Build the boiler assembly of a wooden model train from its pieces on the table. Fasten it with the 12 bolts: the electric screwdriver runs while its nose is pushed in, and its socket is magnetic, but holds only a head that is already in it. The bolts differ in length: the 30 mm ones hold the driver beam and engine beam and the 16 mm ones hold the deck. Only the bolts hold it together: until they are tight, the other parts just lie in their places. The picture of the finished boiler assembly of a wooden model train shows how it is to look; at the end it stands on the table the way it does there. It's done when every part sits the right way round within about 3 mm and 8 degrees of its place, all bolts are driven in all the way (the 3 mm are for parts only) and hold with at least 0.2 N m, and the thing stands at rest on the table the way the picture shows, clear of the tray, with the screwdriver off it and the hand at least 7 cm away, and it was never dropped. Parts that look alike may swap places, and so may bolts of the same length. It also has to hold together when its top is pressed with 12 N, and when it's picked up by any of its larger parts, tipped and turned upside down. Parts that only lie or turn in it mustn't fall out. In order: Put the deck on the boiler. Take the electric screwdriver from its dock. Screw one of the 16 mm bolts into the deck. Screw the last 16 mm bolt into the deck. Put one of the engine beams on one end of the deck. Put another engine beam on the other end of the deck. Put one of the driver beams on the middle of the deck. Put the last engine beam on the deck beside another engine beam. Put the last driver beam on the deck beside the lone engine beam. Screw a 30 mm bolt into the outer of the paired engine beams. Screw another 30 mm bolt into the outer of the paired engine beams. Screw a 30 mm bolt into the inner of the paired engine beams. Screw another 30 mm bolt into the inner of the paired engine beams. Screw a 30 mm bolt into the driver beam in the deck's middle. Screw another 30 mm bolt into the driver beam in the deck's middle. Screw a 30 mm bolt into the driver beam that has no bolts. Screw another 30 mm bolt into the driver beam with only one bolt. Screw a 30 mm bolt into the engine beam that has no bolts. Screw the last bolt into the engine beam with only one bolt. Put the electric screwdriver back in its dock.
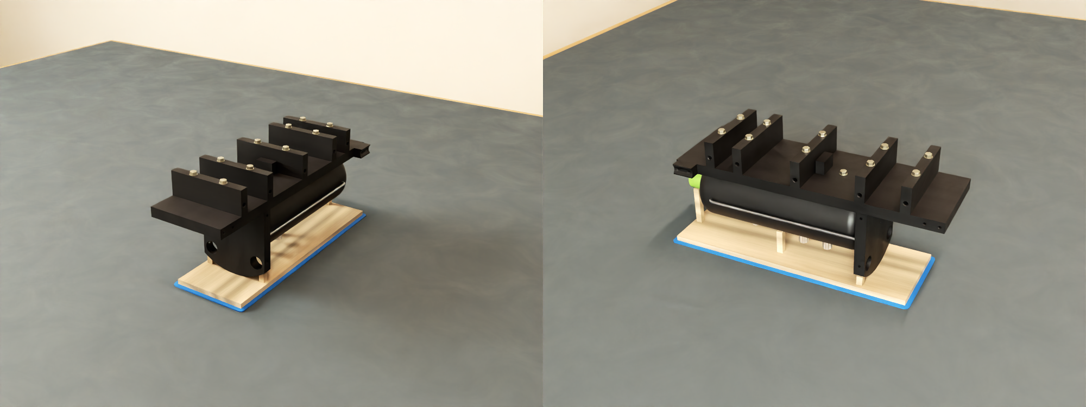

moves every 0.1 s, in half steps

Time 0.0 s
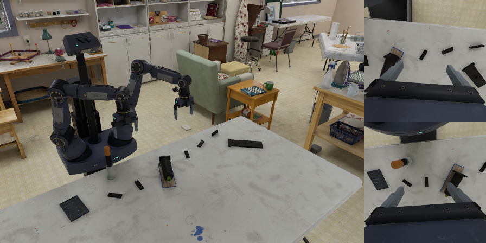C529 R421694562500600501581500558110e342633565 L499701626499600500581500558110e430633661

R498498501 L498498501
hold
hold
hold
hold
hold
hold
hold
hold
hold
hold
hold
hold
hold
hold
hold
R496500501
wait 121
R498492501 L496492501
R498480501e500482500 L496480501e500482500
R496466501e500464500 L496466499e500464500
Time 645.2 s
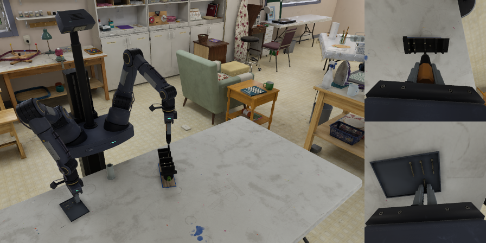C529 R359766510500600500436500577008e329635516 L478695570500600501490499600028e428606622

L498490501
hold
hold
hold
L499500502
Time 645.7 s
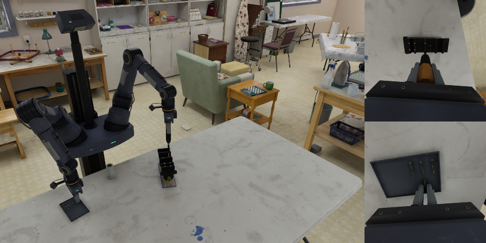C529 R359766510500600500436500577008e329635516 L478694569500600501490499600028e427605622

L499502502
L499502502
L498502501
L498502501
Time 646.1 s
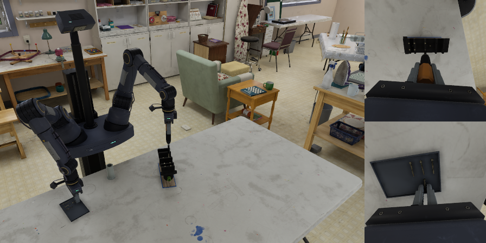C529 R359766510500600500436500577008e329635516 L478695569500600500490499600028e428606622

L499500502
hold
L499498502
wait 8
R501498502500500500492 L499498502
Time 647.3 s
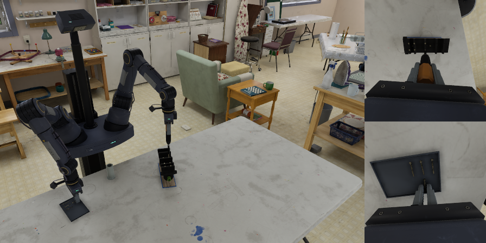C529 R359766510500600500436500577008e329635516 L478696569500600501490499600028e428606621

L499504502
L498508501
R498500501 L498512501
L499514502
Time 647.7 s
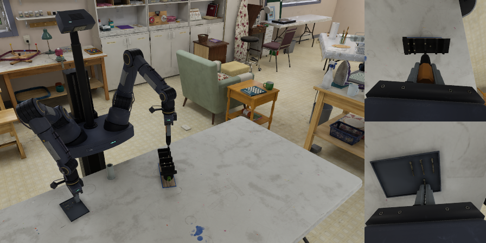C529 R359766510500600500436500577002e329635516 L478698569500600501490499600028e428606621

L499512502
L499508502
L499504502
L499502502
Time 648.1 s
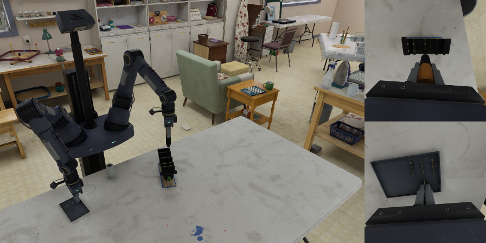C529 R359766510500600500436500577002e329635516 L478701570500600500490499600028e428606620

L499500502
L499500502
hold
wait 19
R501496502 L499502502
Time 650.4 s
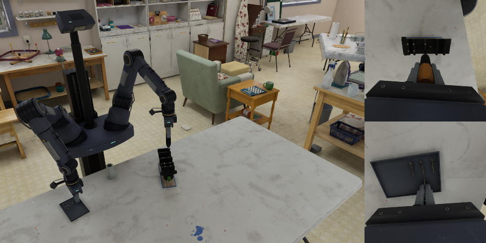C529 R359766510500600500436500577002e329635516 L478701570500600500490500600028e429607620

R501490502500502500500 L499504502
R504476499501510496500 L499506502
R510460497502520491500 L498508501
R520448490504534486500
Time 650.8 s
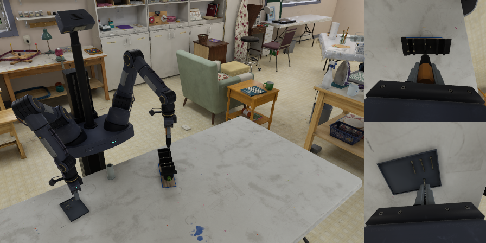C529 R360760510505600501445502584002e325632518 L478702569500600501490499600028e429607619

R532438482508546483500
R543438475513556480500
R552442471514560477500 L501506502
R560448468518562476500
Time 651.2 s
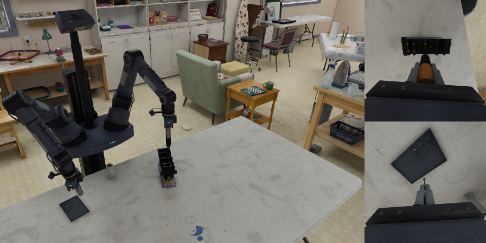C529 R371747503521598505486498599002e315628521 L478702569500600501490499600028e429607619

R564452469520562476500
R566456469524562476500 L499506502
R567460471527560478500
R568464475529560479500
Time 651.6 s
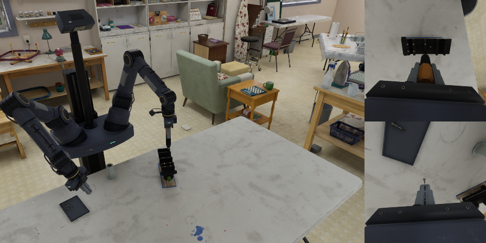C529 R385737497541591509531477592002e312630520 L478702569500600501490499600028e429607619

R569466478531558479500
R567468487536554479500
R568470491540554478500
R568474497540552480500
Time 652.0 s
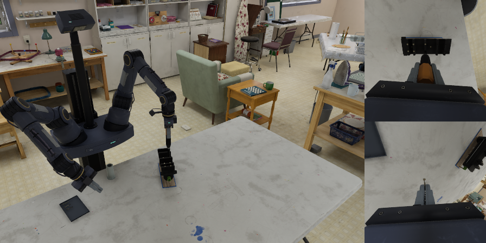C529 R400731493558580512559448562002e313634517 L478702569500600501490499600028e429607619

R565478500541548482500
R566478506545546481500
R567480508547546482500 L499506502
R564482513548542484500
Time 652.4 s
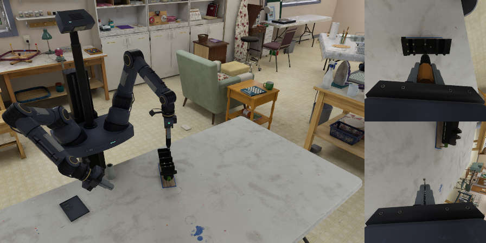C529 R415727494573567515565426516002e316639513 L478702569500600500490500600028e429607619

R564484521549540484500
R564488528553538483500
R563490532555536482500
R559492533558534484500 L499506502
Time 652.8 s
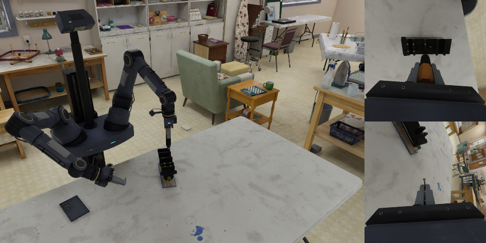C529 R429725500584551517553423466002e318648509 L478702570500600500490500600028e429607619

R558494537560530483500
R555498540560528485500
R555502547562524484500 L500506500
R552510550564522484500
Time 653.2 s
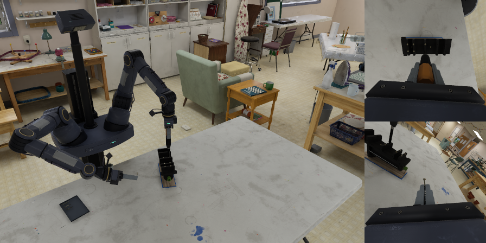C529 R442725510593532519535445424002e319665503 L478703569500600501490499600028e429607619

R545518548564520484500 L499506502
R540526545565516486500 L499506502
R536532540561512487500
R528534532552508487500e512608513
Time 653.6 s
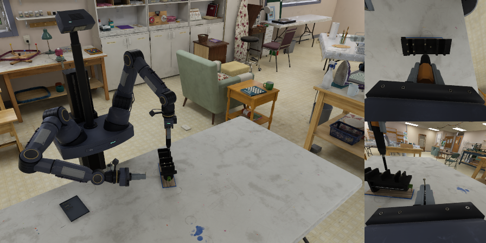C529 R451732519597513519521485403002e321693502 L478703569500600500490499600028e429607619

R518530520541506490500 Le497504488
R512518511525504493500
R508508506512502497500 L498506501
R505502503
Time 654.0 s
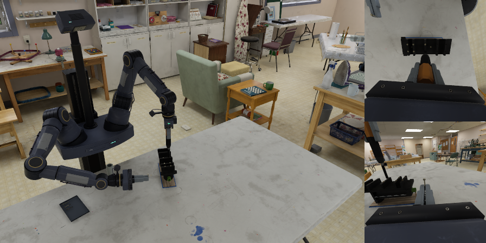C529 R453735521598506518518501402002e322705505 L478703569500600501490499600028e428607618

hold
R501498502
hold
hold
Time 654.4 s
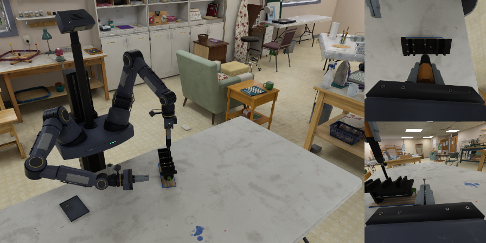C529 R454735521598506518518500402002e323705504 L478703569500600501490499600028e428607618

L499506502
hold
hold
hold
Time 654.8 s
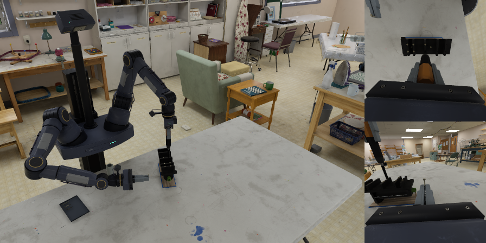C529 R454735521598506518518500402002e323705504 L478703569500600501490499600028e428607618

L499506502
hold
hold
hold
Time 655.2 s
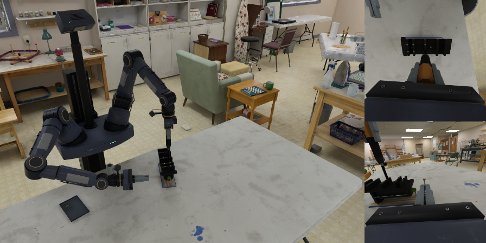C529 R454735521598506518518500402002e323705504 L478703570500600500490500600028e428607618

hold
hold
hold
hold
